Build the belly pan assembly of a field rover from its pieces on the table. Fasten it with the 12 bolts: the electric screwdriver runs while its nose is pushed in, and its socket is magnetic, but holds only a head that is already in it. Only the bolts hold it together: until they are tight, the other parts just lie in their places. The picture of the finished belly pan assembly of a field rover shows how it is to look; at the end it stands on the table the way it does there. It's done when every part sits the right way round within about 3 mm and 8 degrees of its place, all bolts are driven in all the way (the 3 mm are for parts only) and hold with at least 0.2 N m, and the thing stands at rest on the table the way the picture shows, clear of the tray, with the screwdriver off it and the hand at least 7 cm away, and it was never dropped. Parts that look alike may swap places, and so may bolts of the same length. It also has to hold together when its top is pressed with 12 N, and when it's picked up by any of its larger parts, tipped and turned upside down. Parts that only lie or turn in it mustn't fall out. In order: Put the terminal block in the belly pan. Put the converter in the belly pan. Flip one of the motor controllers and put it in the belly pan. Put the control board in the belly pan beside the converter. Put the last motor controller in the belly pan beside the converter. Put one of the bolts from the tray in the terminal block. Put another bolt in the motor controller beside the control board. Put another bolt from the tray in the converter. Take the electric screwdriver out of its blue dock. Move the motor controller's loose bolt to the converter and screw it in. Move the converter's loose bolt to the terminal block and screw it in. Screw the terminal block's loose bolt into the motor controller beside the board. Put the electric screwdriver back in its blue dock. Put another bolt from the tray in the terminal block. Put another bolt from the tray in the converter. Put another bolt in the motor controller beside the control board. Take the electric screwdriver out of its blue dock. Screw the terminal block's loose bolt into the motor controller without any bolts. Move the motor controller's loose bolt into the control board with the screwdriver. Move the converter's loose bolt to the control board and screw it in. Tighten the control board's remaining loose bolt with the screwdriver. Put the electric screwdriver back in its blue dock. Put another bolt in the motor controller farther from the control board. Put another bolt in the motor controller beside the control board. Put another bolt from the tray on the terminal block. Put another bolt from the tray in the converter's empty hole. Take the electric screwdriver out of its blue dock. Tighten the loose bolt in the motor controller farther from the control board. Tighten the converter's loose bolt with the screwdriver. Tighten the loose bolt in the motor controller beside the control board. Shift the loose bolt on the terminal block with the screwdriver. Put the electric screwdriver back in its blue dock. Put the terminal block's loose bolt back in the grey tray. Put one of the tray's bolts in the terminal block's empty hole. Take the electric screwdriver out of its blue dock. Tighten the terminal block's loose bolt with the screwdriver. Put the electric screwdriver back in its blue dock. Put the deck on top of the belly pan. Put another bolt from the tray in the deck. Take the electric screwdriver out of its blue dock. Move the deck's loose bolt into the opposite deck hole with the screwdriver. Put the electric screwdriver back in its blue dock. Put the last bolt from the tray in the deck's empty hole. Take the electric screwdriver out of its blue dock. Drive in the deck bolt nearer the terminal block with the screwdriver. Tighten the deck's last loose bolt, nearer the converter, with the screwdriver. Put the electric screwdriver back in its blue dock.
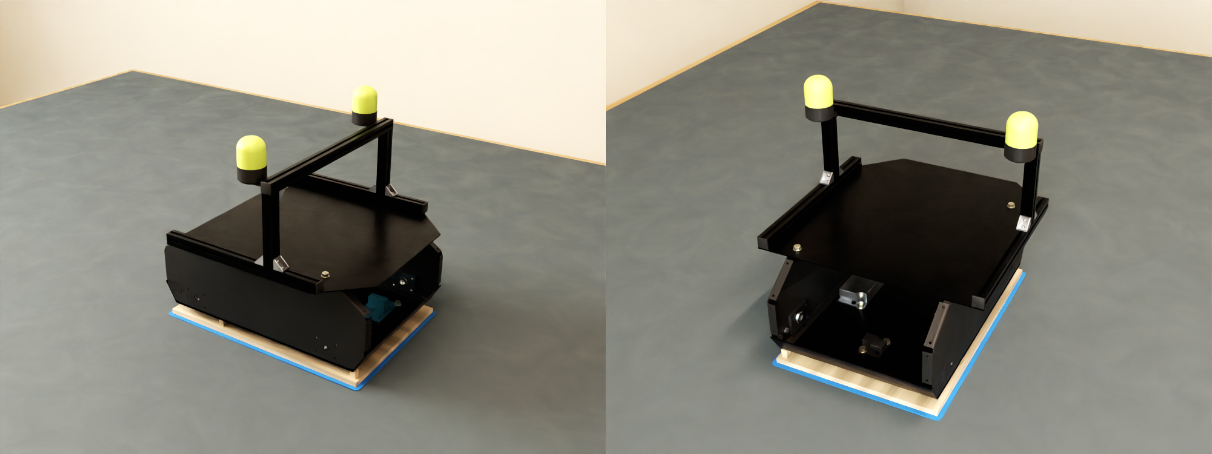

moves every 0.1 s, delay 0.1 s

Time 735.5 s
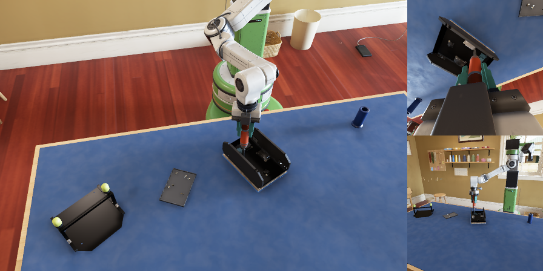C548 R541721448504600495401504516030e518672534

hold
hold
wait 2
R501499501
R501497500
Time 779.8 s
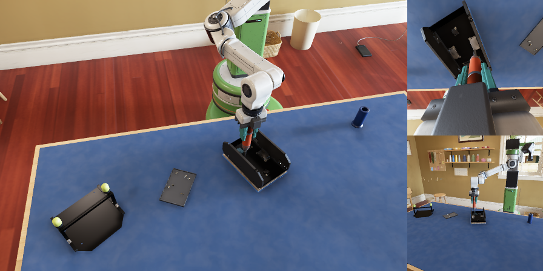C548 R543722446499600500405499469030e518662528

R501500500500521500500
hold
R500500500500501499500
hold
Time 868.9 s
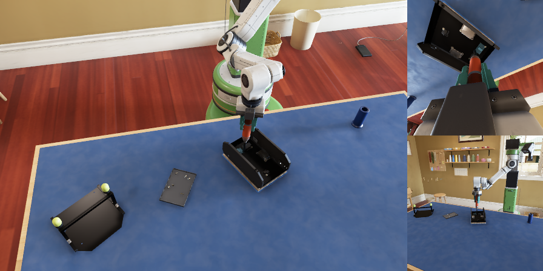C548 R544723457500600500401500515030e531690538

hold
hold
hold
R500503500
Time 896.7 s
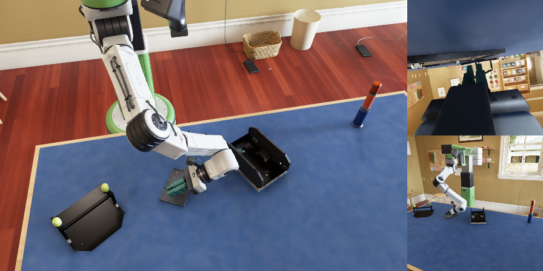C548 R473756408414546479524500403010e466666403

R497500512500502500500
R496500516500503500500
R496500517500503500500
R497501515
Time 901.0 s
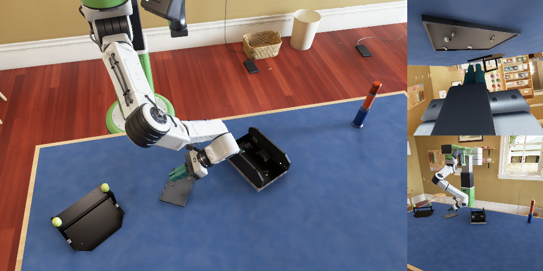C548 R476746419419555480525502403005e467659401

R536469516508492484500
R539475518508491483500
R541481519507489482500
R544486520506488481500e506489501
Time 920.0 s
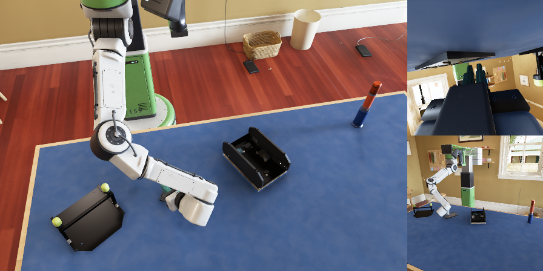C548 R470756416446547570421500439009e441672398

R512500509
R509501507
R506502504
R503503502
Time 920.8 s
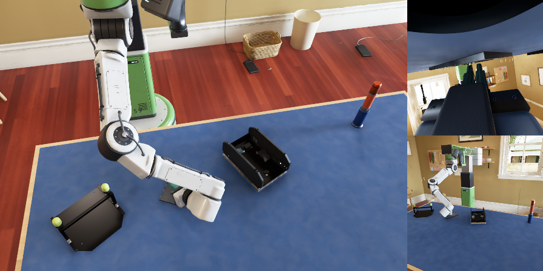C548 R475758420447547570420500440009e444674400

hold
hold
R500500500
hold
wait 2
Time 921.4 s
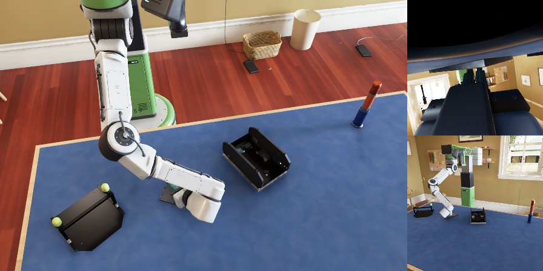C548 R474759420447547570420500440009e445675400

R500500500500500500491
hold
hold
hold
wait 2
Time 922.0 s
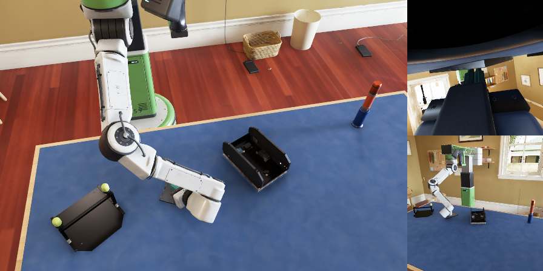C548 R474759420447547570420500440005e445675400

hold
hold
hold
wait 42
R500498500500500499500
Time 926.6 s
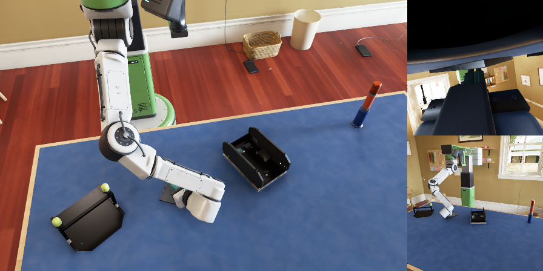C548 R475759420447547570420500440005e445675400

R502490501501499497500e497490496
R504479501502497494500
R508479503503492486500
R512486505506487479500
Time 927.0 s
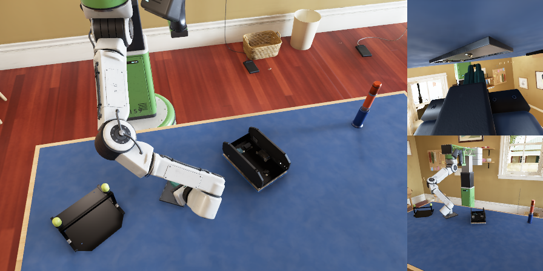C548 R476754420448549569423507437005e443671398

R515492507507483475500
R517495507507482475500e494496498
R516495506506482475500
R516495506505481476500
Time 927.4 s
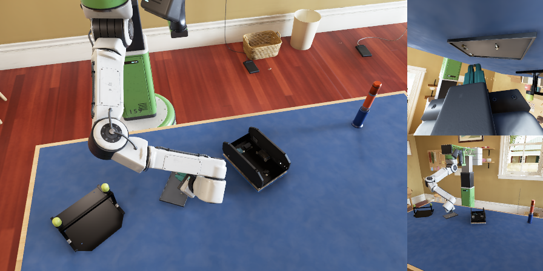C548 R482750423451561562449538423005e439669397

R516494505505480476500
R516495506505479477500
R516495505504478478500e499498500
R517495506504477479500
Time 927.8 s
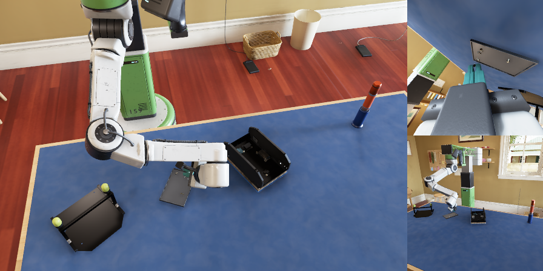C548 R490748426458574552496556417005e436668397

R517495506503476480500
R516497506503476480500
R517496505503475481500e504498499
R517495505502474482500
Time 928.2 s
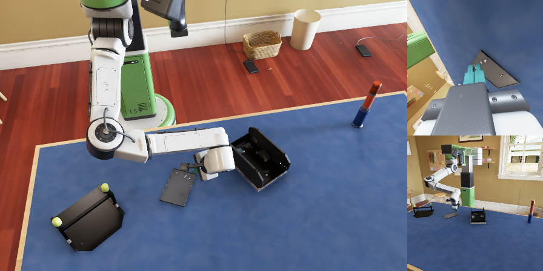C548 R496746428463583543536555425005e437669397

R518494506501474483500
R518494506501473484500
R518495505500472485500
R518496505499472485500e509494499
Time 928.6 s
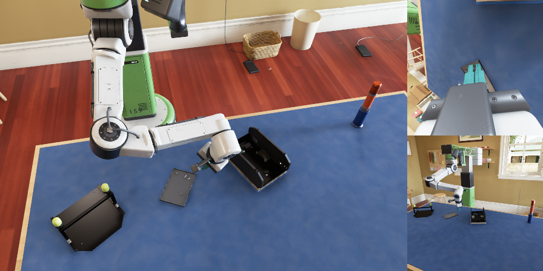C548 R504744430470590531575543449005e440668397

R518496506499472486500
R518495507499472487500
R519495507498471488500
R519494507497470489500
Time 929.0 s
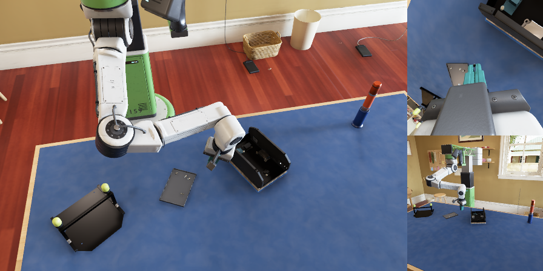C548 R513742433479596517597522490005e446665397

R519494507497470491500e517490500
R519494507496471491500
R519494508495470492500
R519494509495470493500
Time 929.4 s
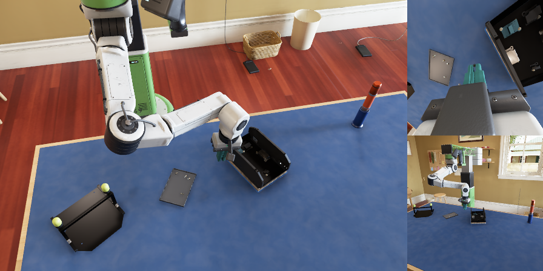C548 R521740436488599504594511533005e453661397

R519493509494470494500
R518493509494470495500e523485503
R518493509493469496500
R518494509492469497500
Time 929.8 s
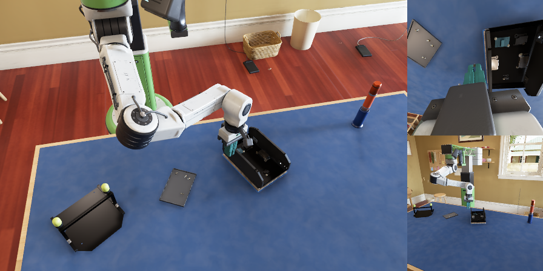C548 R528737439495600493574509567005e460657398

R518494510492470498500
R518495510491470499500
R518495510490470500500
R517496510490471501500
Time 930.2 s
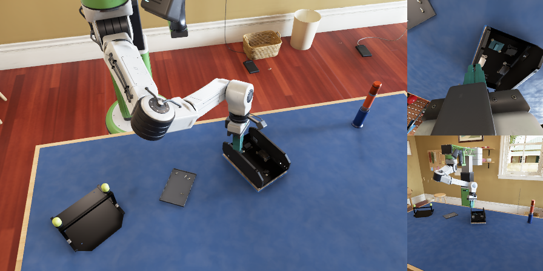C548 R536735444504598480537518591005e471652401

R517497509489471502500
R516498508489471503500e528484515
R515506507488472504500
R513516506488473505500
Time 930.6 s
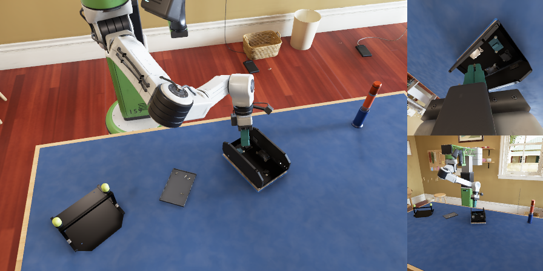C548 R544735448513593466490536593005e486645409

R506530503492481503500
R499540500496492501500
R495538498
R496528497
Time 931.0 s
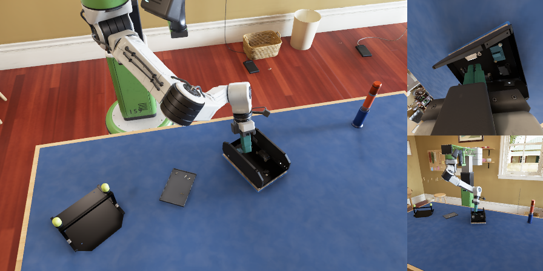C548 R545748448516590460473543586005e490650413

R497516498
hold
hold
hold
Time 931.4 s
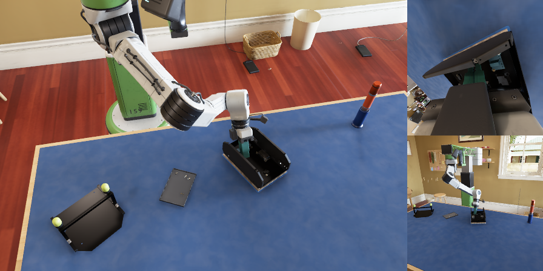C548 R544754447516590461474542587005e489656413

hold
hold
hold
hold
R500500500
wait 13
R500502500
R500505500
R500506500
R500504500
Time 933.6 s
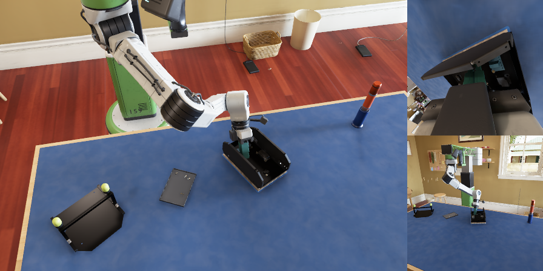C548 R544756447516590461474542587005e489657414

R500503500
R500502500501500500500
hold
hold
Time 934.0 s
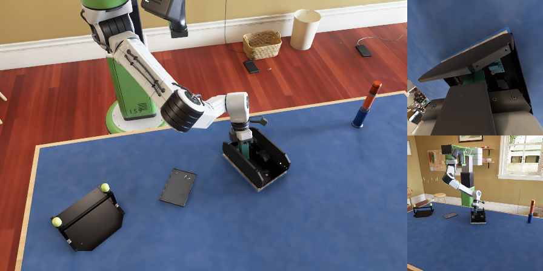C548 R544757447516591461474542587005e489658414

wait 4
R500500500
R500501500
R500502500
hold
R501501500
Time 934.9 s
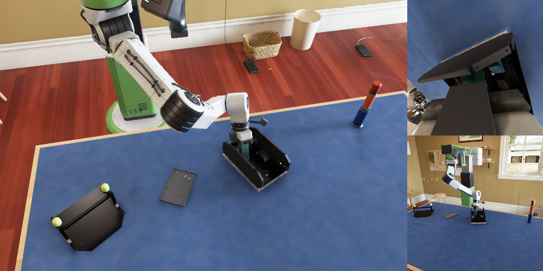C548 R544757447516591461474542587005e489658414

hold
hold
R500501500
hold
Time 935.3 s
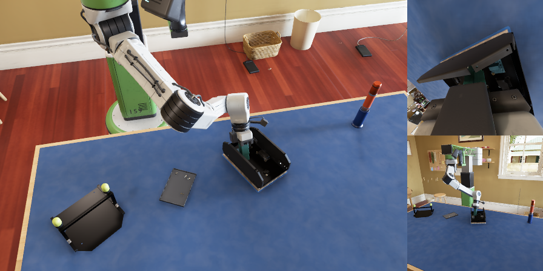C548 R545757447516591461474542587005e489658414

hold
hold
hold
hold
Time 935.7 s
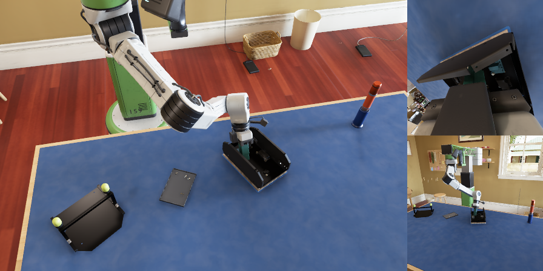C548 R545757447516591461474542587005e489658414

R500501500500500500515
R500501500500500500505
hold
hold
hold
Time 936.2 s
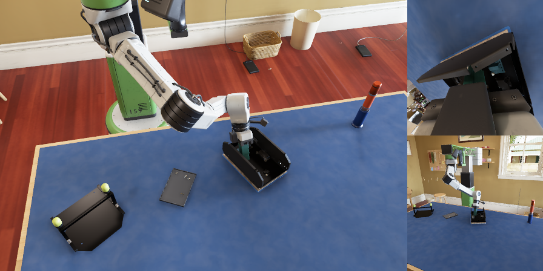C548 R545757447516591461474542587007e489658414

hold
R500500499
hold
R500498499
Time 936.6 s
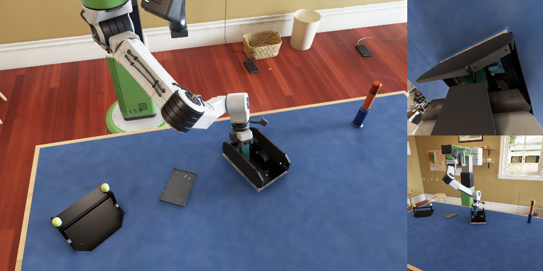C548 R545757447516591461474542587009e489659414

R499497499
R499496500
hold
R500498500
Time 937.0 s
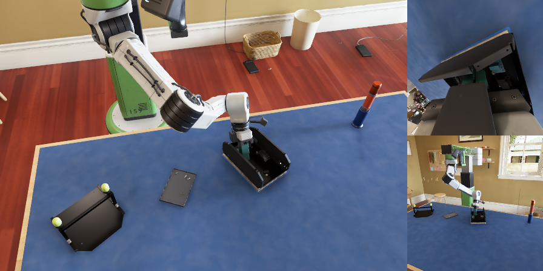C548 R544756447516591461474542587009e489658414

hold
hold
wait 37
R500491500
R500478499
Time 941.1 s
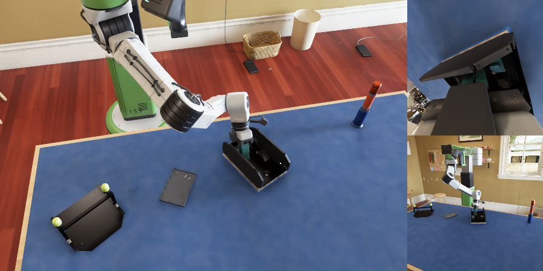C548 R544756447516591461474542587009e489657413

R500464499
R500454499e497465492
R493452497501501503500
R484457493502502507500
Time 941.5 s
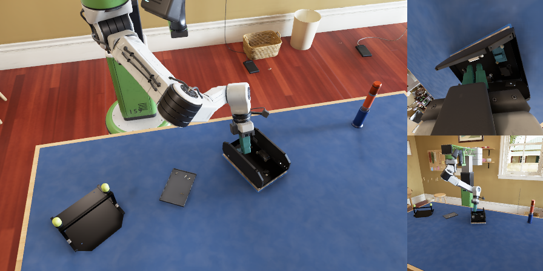C548 R544742447516591461474542587009e488648411

R472476489504504512500
R462498487506506517504
R456515485507507520500
R454521484506507520500e488505493
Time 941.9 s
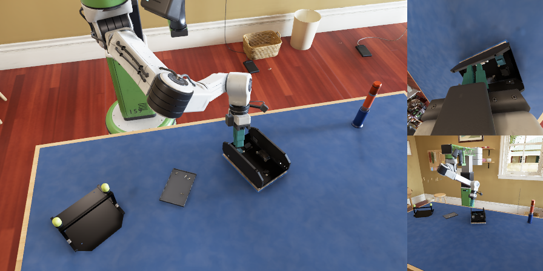C548 R533732443500594466472532590009e482637406

R454522484506507520500
R454521483506507521503
R454520483505507521503
R455517484505507520503
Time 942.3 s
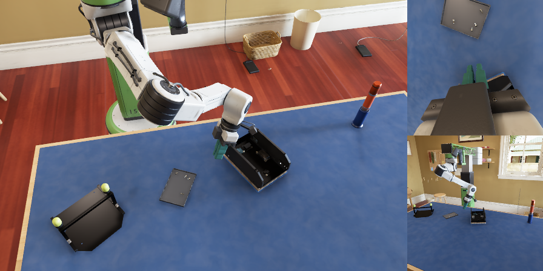C548 R511742434464591478475514596010e475642402

R456519484504506520496e495514498
R458521484504506520500
R468522488503504515500
R480522492502502509500e490529500
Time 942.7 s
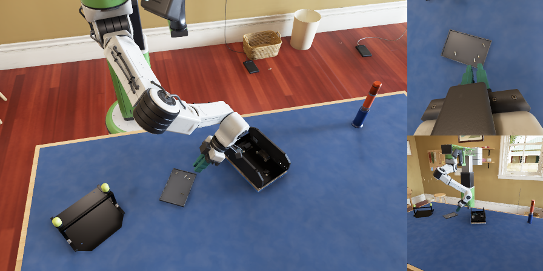C548 R493751428438578487482502598009e473650402

R490517497500501504500
R496508499
hold
hold
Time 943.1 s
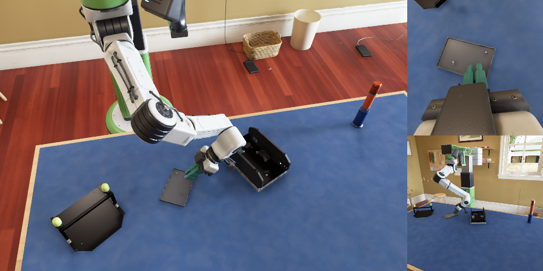C548 R489756426434574489483500599009e471656402

Re497503500
hold
hold
hold
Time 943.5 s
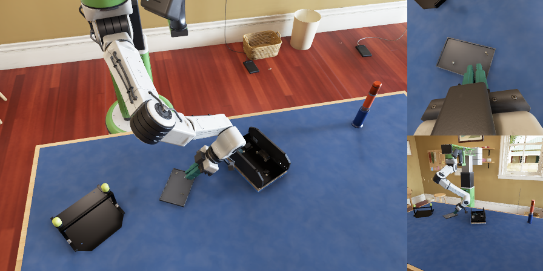C548 R489756426434574489483500599009e470657402

hold
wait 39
R499500500
R498500500501500500500
R498500500
